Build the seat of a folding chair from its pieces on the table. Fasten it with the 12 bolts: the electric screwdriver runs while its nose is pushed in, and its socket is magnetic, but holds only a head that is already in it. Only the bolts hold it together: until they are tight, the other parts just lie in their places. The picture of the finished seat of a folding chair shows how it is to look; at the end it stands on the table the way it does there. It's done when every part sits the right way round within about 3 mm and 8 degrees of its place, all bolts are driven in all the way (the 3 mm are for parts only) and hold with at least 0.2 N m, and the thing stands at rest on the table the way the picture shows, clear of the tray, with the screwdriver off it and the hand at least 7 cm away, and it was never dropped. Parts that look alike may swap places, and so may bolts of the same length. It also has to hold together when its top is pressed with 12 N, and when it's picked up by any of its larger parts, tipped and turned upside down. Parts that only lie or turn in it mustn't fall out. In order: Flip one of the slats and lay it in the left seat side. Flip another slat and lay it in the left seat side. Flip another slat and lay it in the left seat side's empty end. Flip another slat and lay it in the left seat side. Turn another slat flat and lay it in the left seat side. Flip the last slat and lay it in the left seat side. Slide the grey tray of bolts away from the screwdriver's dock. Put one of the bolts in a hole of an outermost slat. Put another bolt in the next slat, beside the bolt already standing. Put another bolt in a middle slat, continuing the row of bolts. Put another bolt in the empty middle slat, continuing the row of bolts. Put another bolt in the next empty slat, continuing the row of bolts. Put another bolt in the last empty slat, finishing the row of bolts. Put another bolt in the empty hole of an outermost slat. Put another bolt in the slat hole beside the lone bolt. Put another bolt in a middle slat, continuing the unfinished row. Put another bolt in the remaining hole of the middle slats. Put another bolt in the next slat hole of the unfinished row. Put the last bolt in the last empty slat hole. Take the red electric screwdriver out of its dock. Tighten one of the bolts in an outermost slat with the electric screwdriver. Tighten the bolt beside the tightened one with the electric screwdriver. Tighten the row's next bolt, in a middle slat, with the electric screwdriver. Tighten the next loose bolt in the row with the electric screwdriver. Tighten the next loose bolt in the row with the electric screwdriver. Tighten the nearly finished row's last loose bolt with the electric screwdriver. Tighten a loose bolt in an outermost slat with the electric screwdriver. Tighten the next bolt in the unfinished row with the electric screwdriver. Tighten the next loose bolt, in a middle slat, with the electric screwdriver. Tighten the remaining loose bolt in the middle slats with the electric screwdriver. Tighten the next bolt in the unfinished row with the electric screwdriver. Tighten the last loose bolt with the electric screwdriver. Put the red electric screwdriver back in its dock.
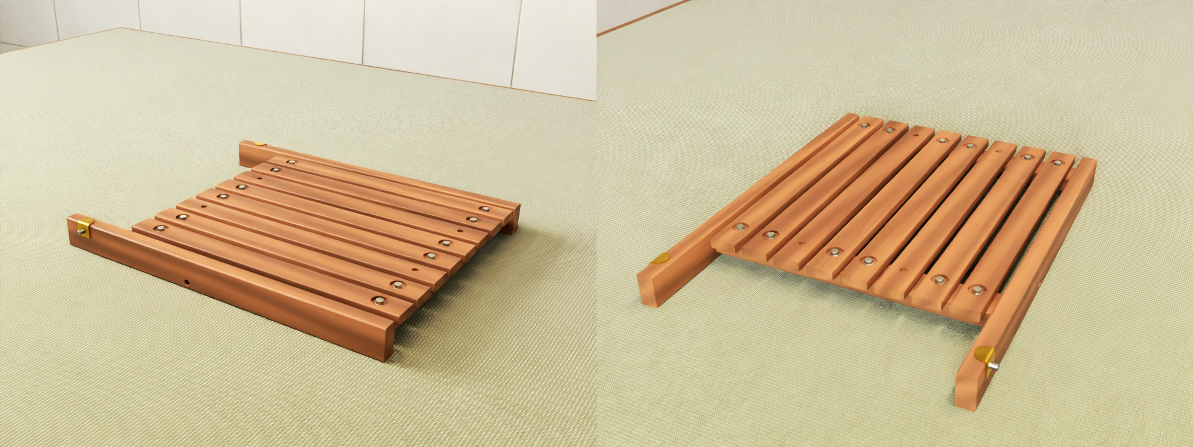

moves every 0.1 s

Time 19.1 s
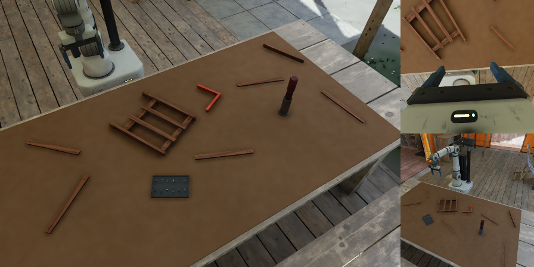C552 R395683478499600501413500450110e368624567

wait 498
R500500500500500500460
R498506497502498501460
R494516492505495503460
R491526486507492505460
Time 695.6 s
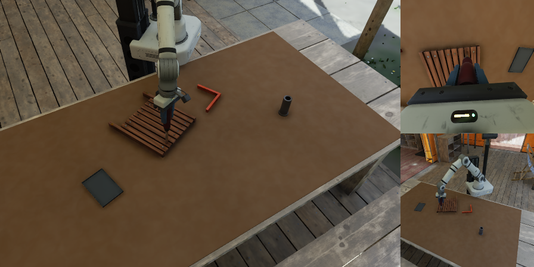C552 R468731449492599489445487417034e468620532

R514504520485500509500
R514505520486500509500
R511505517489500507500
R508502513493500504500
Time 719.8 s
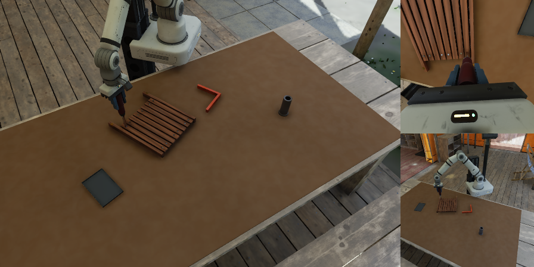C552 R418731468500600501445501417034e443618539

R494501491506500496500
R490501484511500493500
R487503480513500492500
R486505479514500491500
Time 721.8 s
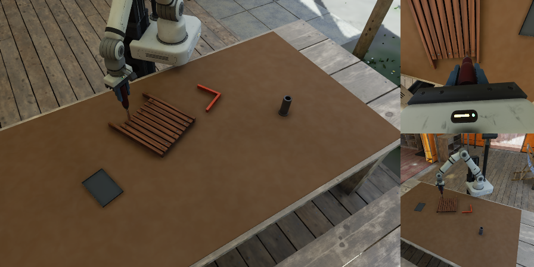C552 R423724473499600500445500417034e447612546

hold
hold
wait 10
R499501501
R498504502
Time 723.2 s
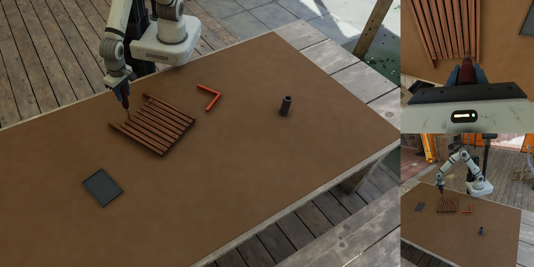C552 R423724473500600500445500417034e447612545

R498505502
R499505501
R500504500
R500504500
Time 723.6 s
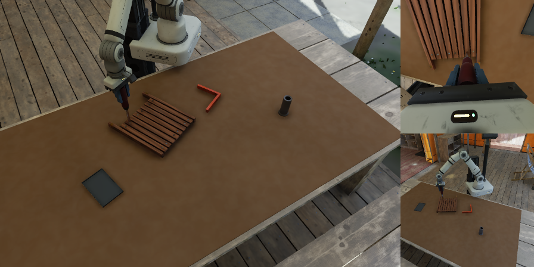C552 R422727474500600500445500417034e446613544

R500503500
R500503500
R500503500
R500504500
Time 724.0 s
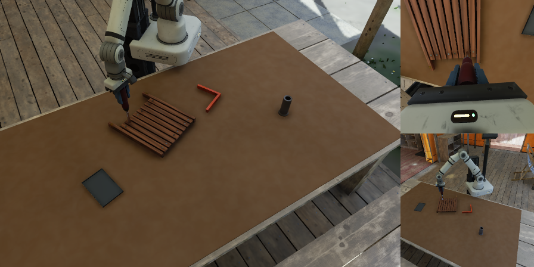C552 R422728474500600500445500417034e446613544

R500504500
R500504500
R500505500
R500505500
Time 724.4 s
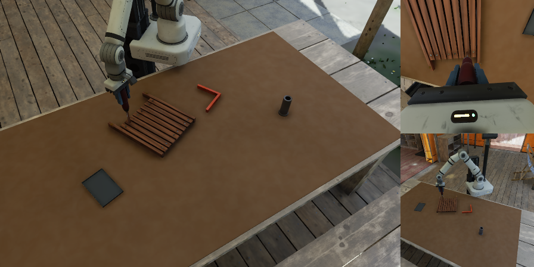C552 R422729474500600500445500417034e446614543

R500505500
hold
hold
hold
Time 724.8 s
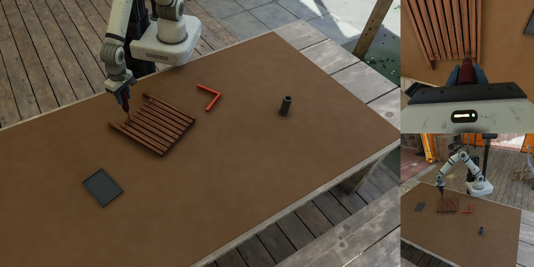C552 R422730474500600500445500417034e446614543

hold
hold
R500504500
R500505500
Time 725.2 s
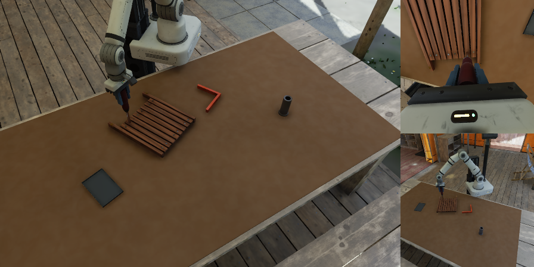C552 R422730474500600500445500417034e445614543

hold
R501505500
R501506500
hold
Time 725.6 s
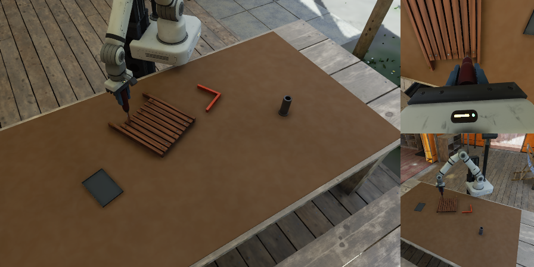C552 R422730474499600500445500417034e446614543

hold
hold
R500506500
hold
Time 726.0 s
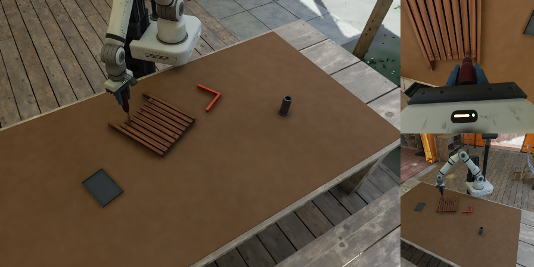C552 R422730474499600500445500417034e446614543

hold
hold
R500506500
hold
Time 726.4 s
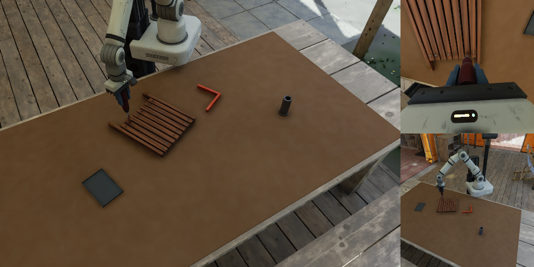C552 R422730474499600500445500417034e445614543

hold
hold
R500506500
hold
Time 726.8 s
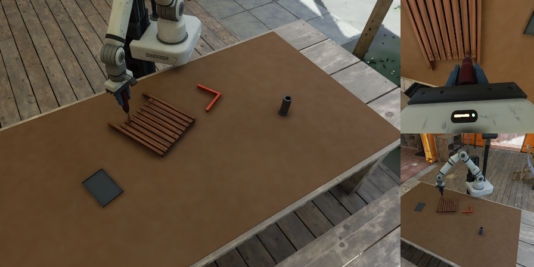C552 R422730474500600500445500417034e445614543

hold
hold
R500506500
hold
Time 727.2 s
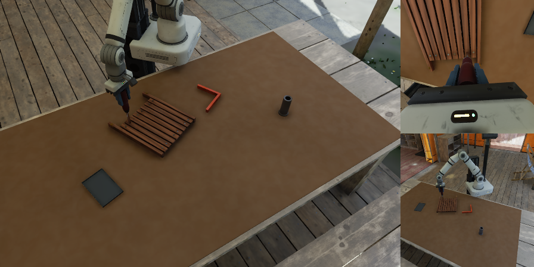C552 R422731474500600500445500417034e445614542

hold
hold
R501506500
hold
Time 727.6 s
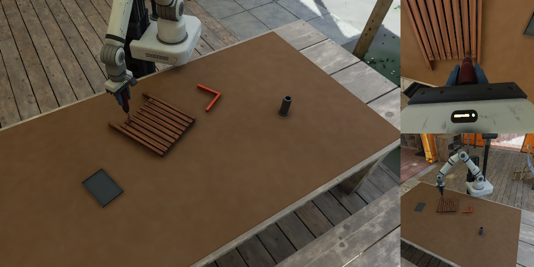C552 R422731474499600500445500416034e445614542

hold
hold
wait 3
R499505497502500499500
R496502492505500496500
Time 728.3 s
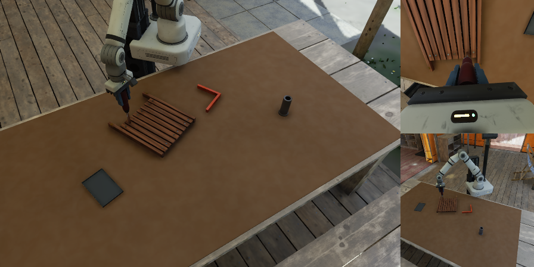C552 R422731474500600501445501417034e445615542

R492500486509500493500
R488502482512500491500
R487505479514500490500
R487506478514500490500
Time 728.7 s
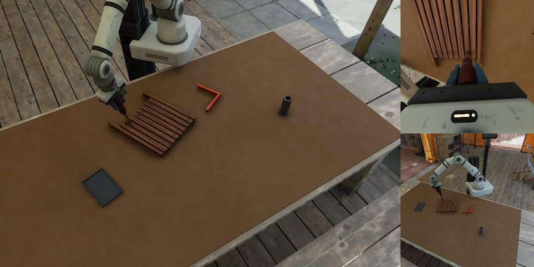C552 R418731467512597520446524419034e438627530

R488506481512500491500
R491504485509501494500
R495502491505500497500
R500496498
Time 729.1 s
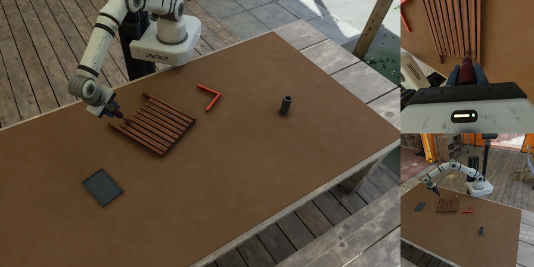C552 R414732461523590536450543425034e432643519

R505489507496500502500
R513483519491500505500
R520481529488500508500
R525484534486500510500
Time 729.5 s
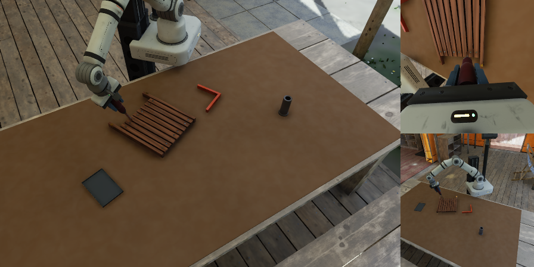C552 R419727468516595525448530420034e438627529

R527488535486500510500
R525493534486500509500
R520495529488500508500
R513497520492500505500
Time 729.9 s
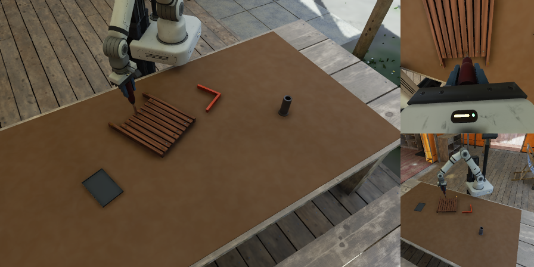C552 R429724481502600505445505417034e449609549

R507499511495500503500
R503500504
hold
R500499500
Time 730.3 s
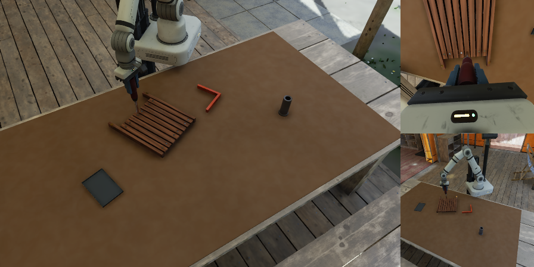C552 R431724484500600500445500417034e451607553

hold
hold
hold
hold
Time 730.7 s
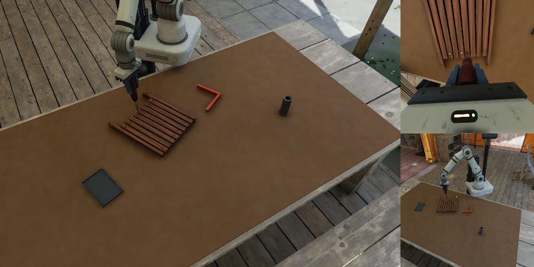C552 R431724484500600500445500417034e451607553

hold
hold
hold
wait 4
R499500501
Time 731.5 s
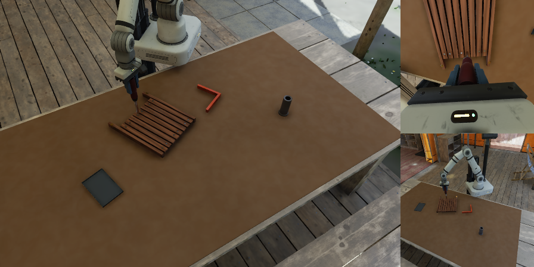C552 R431724484500600500445500417034e451607553

R497503503
R497505503
R498505502
R500505500
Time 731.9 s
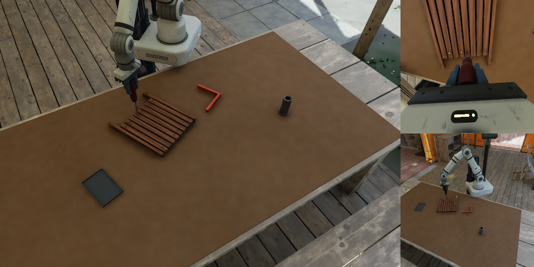C552 R430726485500600500445500417034e450607553

R500504500
R500503500
R500502501
R500503501
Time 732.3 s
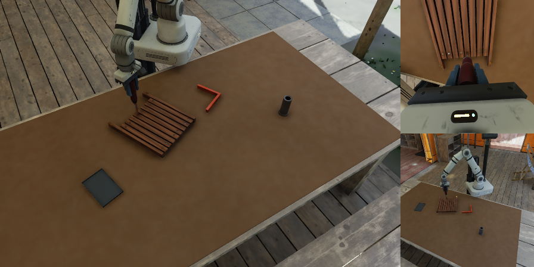C552 R430728485500600500445500417034e450608552

R500503500
R500505500
R500505500
R500506500
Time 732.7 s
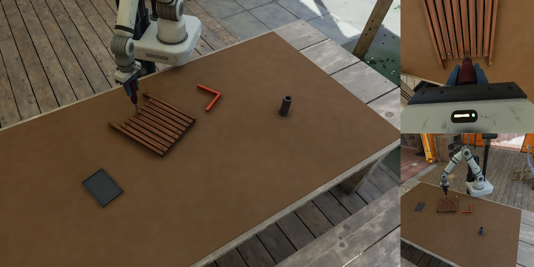C552 R430729485500600500445500417034e450608551

hold
R500504500
hold
R500504500
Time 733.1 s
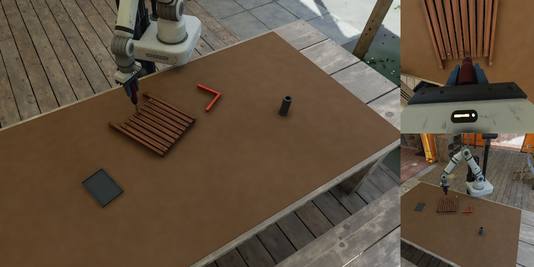C552 R430729485500600500445500417034e450608551

hold
hold
hold
R500504500
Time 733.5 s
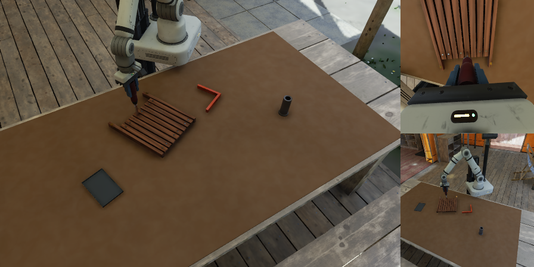C552 R430730485500600500445500417034e450608551

R500505500
R500506500
hold
hold
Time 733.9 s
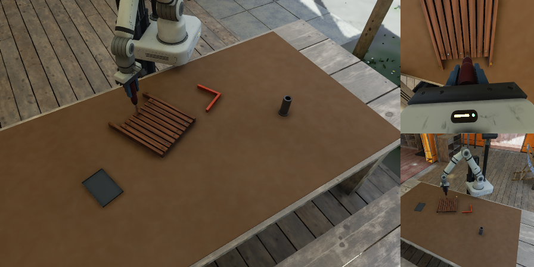C552 R430730485500600500445500417034e450609550

R500505500
hold
R500506500
hold
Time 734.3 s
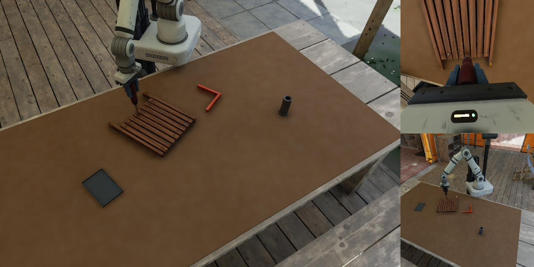C552 R430730485500600500445500417034e450609550

hold
hold
hold
R500506500
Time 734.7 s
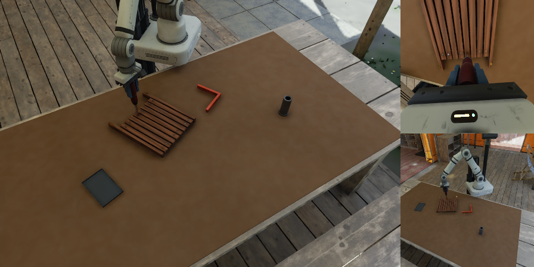C552 R430730485500600500445500417034e449609550

hold
hold
hold
R500506500
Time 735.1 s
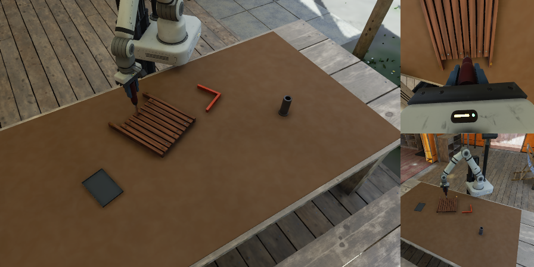C552 R430730485500600500445500417034e449609550

hold
hold
hold
hold
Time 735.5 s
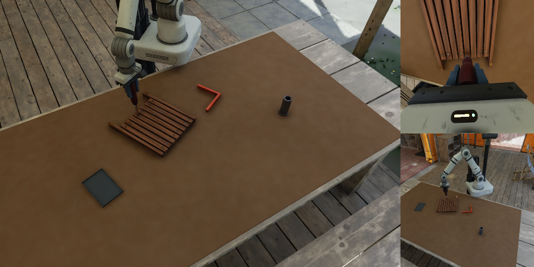C552 R430731485500600500445500417034e449609550

R500506500
hold
hold
R500506500
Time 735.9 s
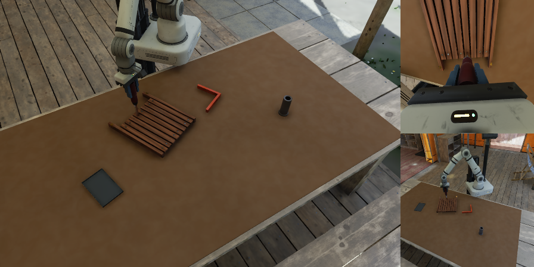C552 R430731485500600500445500416034e449609550

hold
hold
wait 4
R498505498502500499500
R494503492506500497500
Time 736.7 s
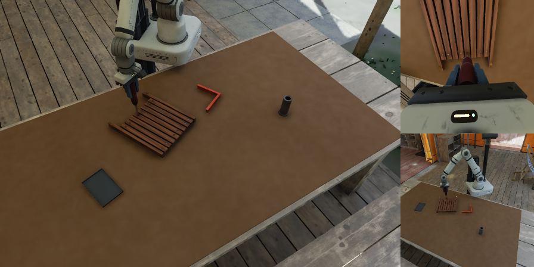C552 R429731485501600501445501417034e449609549

R490502486510500494500
R488503482513500492500
R487505480514500491500
R487506479514500491500
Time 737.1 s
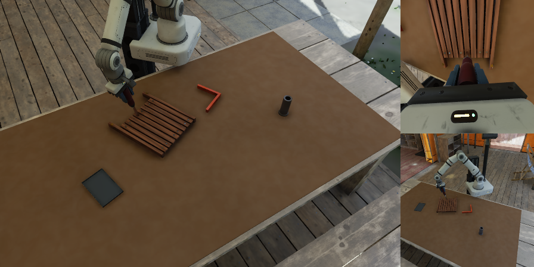C552 R425731478513597520447524419034e442619537

R488506480513500492500
R490504485509500494500
R494500492505500497500
R499495499500500500500
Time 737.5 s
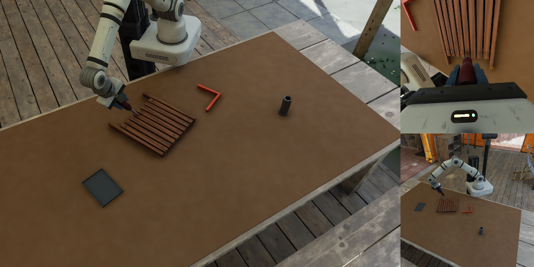C552 R421732472523590536450543425034e436632526

R506490506495500503500
R514484516491500506500
R518483523488500508500
R520485526486500509500
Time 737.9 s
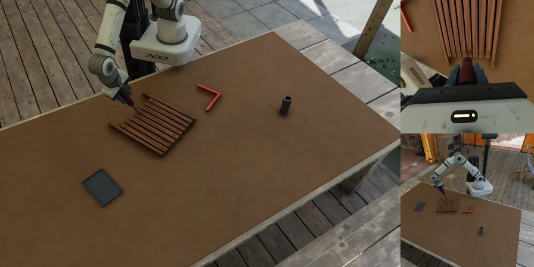C552 R426727478516596525447529420034e442620536

R520489526486500509500
R519492524486500509500
R515495520488500508500
R510497514492500506500
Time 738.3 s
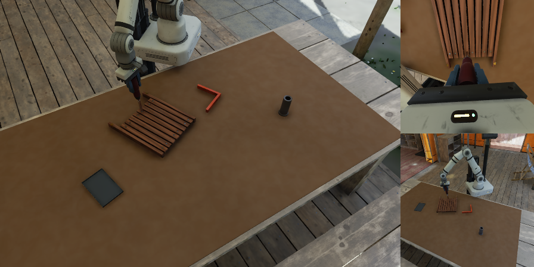C552 R433724488502600504445505417034e451607554

R506499508496500503500
hold
hold
R500499500
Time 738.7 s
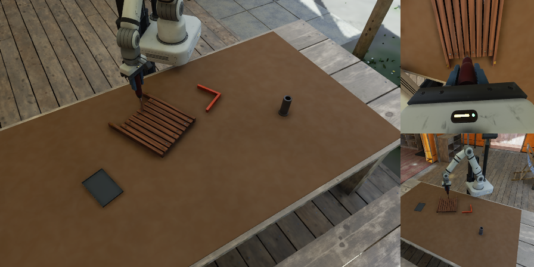C552 R435724490500600501445500417034e453605557

hold
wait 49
R499500501
R496502503
R495503504
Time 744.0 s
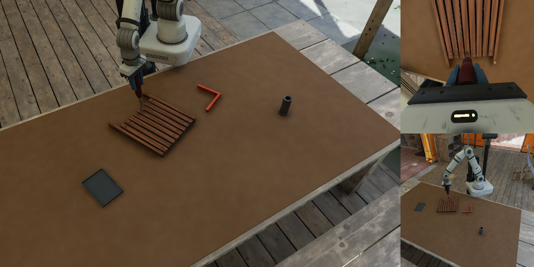C552 R434725490500600501445500417034e453605557

R497504502
R499505501
R500505500
R500503500
